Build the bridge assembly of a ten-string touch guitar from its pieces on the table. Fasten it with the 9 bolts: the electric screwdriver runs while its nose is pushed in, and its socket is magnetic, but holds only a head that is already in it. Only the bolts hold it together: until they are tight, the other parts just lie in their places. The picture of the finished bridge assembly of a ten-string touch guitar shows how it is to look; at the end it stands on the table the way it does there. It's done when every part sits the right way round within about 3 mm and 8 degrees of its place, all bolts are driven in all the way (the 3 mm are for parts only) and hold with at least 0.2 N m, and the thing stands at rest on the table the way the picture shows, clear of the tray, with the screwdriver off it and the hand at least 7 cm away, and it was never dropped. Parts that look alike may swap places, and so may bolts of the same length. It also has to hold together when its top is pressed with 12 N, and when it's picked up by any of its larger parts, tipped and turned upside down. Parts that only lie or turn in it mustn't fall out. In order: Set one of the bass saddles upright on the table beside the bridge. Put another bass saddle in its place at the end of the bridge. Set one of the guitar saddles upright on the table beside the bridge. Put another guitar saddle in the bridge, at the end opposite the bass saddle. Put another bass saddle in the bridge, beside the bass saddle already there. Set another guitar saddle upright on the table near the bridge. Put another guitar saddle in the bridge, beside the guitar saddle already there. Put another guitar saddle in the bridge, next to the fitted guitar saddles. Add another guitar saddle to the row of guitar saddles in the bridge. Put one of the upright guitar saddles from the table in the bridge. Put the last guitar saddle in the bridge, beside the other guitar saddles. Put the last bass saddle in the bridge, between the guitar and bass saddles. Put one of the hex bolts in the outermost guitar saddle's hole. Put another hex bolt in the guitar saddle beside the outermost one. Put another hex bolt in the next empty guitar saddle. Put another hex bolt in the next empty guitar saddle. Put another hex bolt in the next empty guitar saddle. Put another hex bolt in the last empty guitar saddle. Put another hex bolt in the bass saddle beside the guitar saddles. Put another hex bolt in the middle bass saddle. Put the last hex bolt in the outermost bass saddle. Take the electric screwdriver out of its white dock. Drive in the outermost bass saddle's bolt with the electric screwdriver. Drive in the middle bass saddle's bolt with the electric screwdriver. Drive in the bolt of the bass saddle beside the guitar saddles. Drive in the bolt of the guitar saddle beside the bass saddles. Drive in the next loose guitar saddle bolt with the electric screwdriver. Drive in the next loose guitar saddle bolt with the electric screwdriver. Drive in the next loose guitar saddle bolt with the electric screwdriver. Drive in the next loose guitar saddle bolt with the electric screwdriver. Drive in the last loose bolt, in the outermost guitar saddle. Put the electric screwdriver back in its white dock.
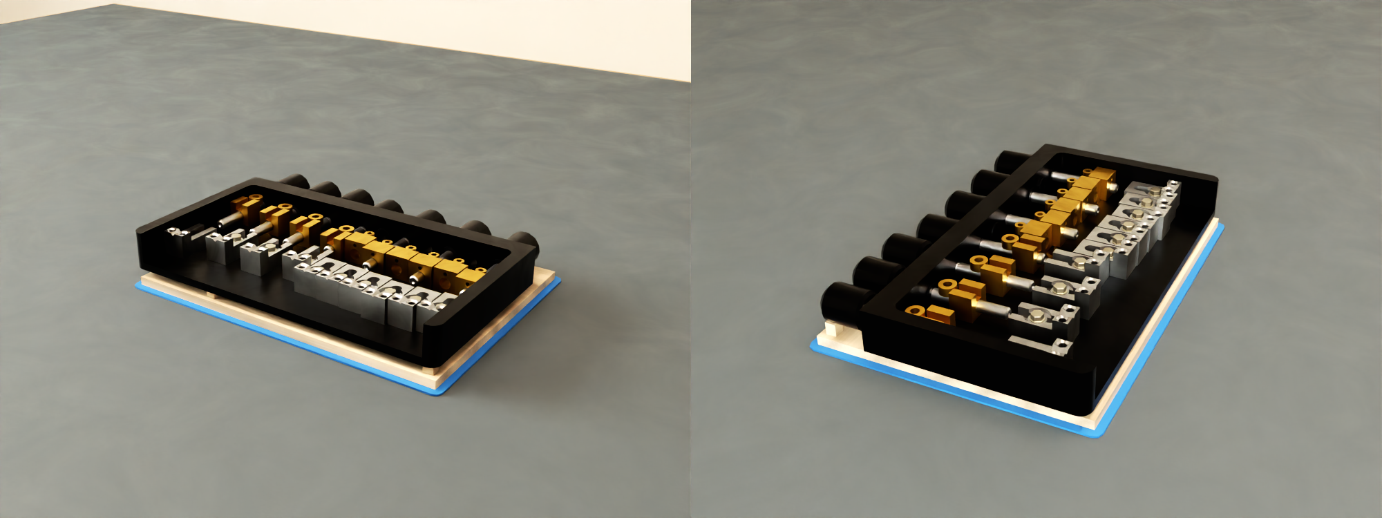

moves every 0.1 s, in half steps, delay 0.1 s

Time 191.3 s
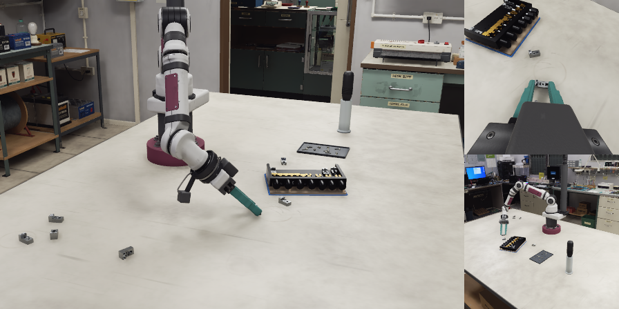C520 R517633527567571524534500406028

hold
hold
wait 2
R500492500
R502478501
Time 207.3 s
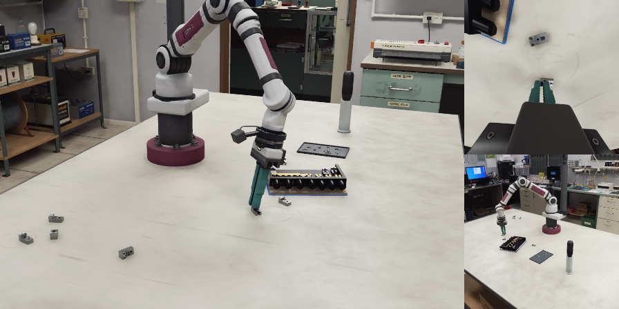C520 R516632529480598493535500406006

R508462507500502500500
R524448518501506498500
R541444529501508498500
R557454540502510499500
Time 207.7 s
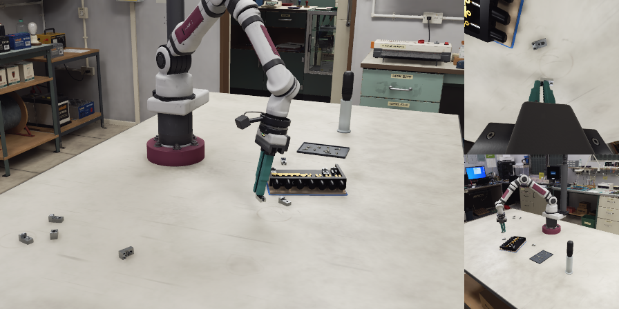C520 R519623531481598493533499406006

R566468551502512499500
R570480559502514499500
R570488565502514499500
R569492569503512497500
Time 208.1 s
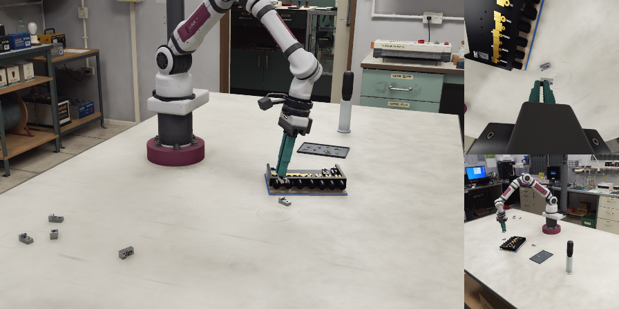C520 R533616543481598495524500403006

R563496574502512499500
R560500577502514499500
R555502579502514501500
R551502580502512501500
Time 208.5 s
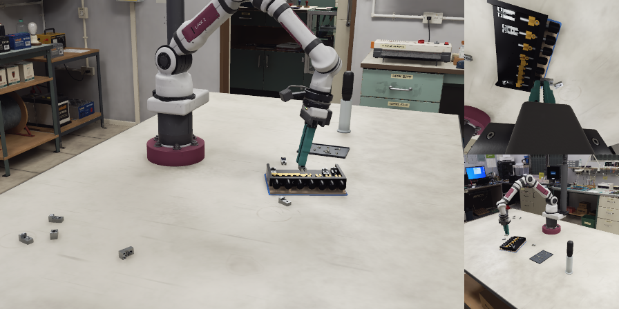C520 R547616558481598497515500401006

R547506581502512501500
R540514575502512501500
R533520564499512502500
R524526551500510500500
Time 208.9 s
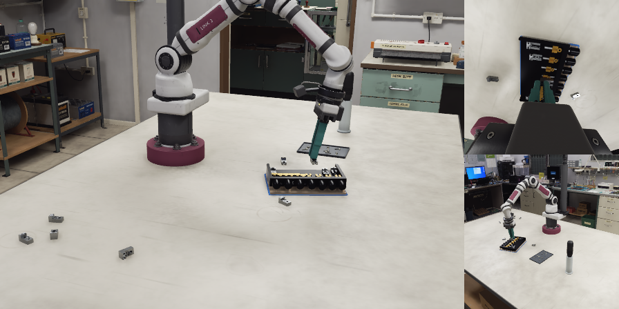C520 R556617575479598499507500400006

R516530536500506500500
R507528519502504501500
R502520509
R501510502
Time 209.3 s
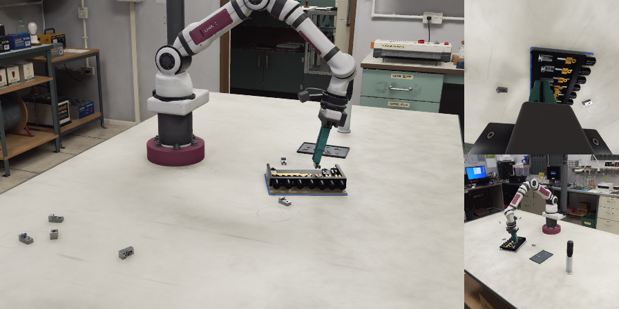C520 R559623581478598500502500400006

hold
hold
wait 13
R498506499
R498518499
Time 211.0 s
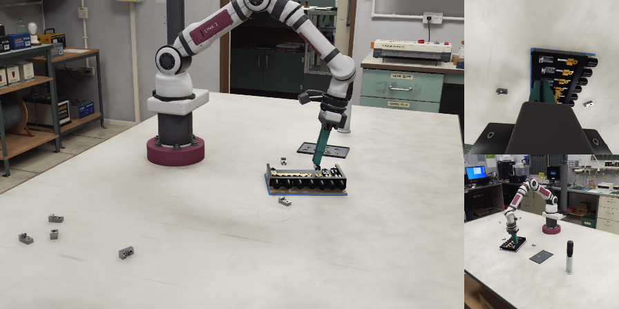C520 R559624581479598500502500400006

R498528501
R499520502
hold
hold
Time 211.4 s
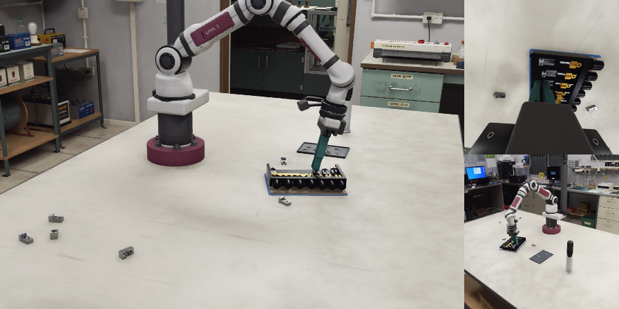C520 R559628582479598500502500400006

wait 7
R499500498
hold
R499500498
hold
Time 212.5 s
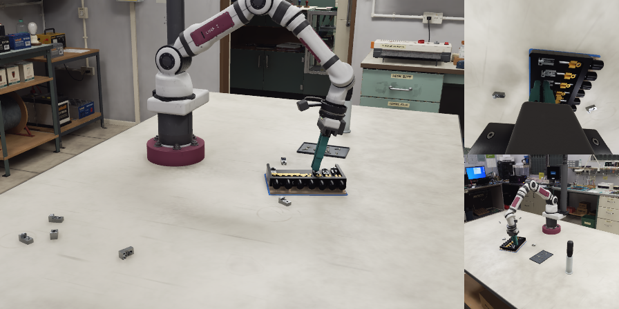C520 R559628581479598500502500400006

hold
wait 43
R500500500500500500514
R500500500500500500506
hold
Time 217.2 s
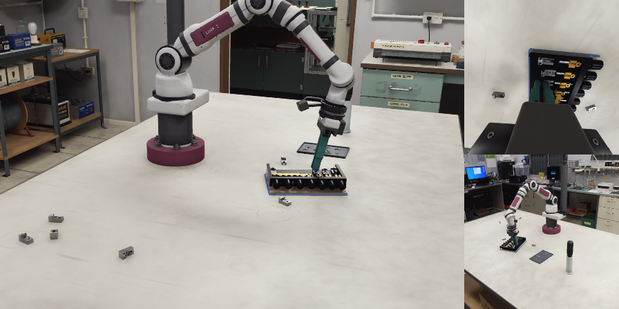C520 R558628581479598500502500400011

hold
hold
hold
R500496500
R499482496
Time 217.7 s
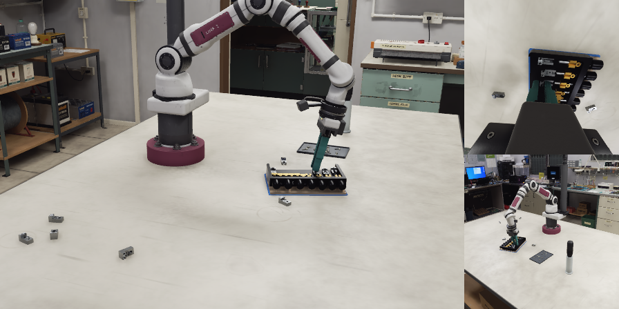C520 R558628581479598500502500400012

R496468486501504498500
R492464458502508494500
R486470429502512492500
R479476410502516492500
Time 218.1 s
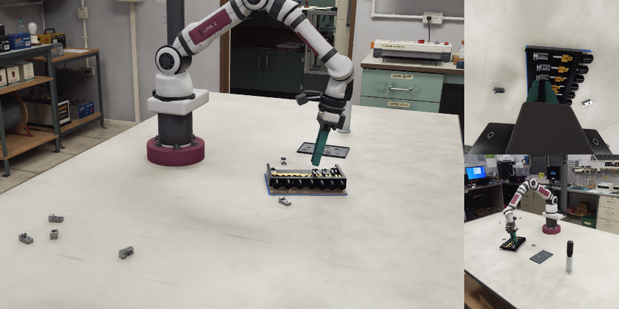C520 R558623577481598501499501400012

R476484401503518490500
R472488400501518490500
R465492402498518491504
R458494404498518491500
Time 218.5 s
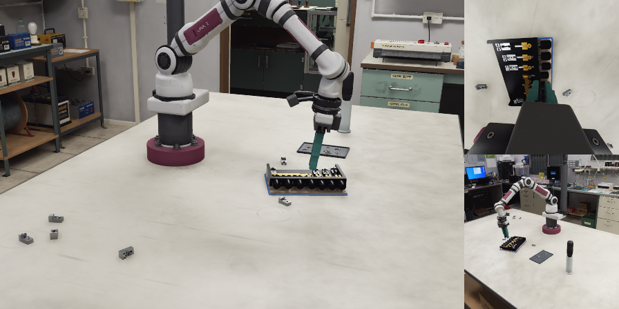C520 R552619557488599506487504401012

R454496404498516491507
R451496408497516491500
R448498409497516491506
R444500410496516493500
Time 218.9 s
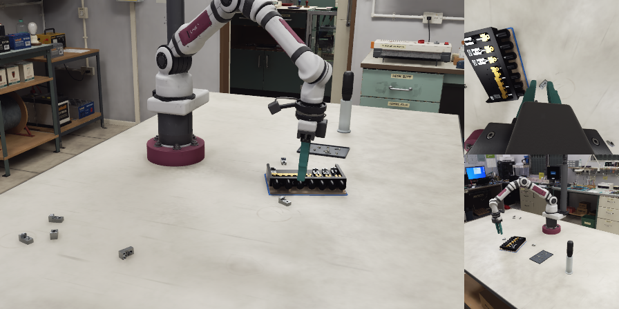C520 R543617536496600507475505403022

R440502409496516493506
R437504412496518493500
R433506417494518492505
R429508422494516492500
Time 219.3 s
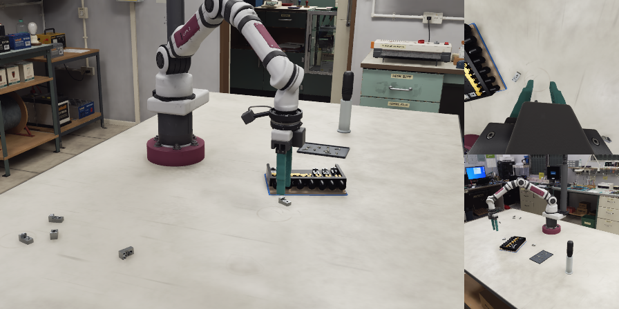C520 R530617517503600505463506407034

R426506426494516494500
R421504430494516494500
R417504435494514494500
R415506441494514494500
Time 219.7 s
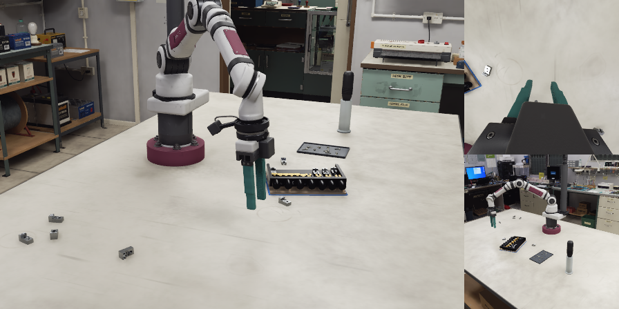C520 R514619501510600501453506412039

R413506442493516496506
R412506446493516496500
R411506450493514496500
R405508455493514496500
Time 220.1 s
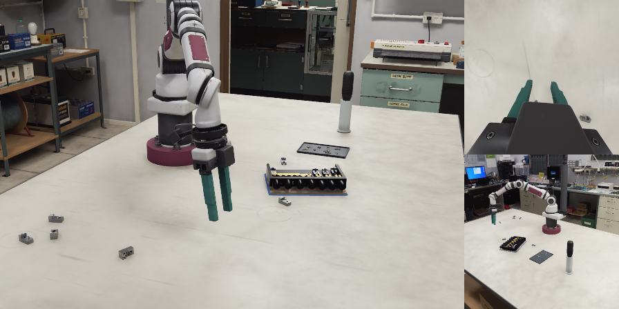C520 R495620489514599496444505417040

R402510458493516496497
R403512462490514497500
R405514467490514497500
R409516475492514498507
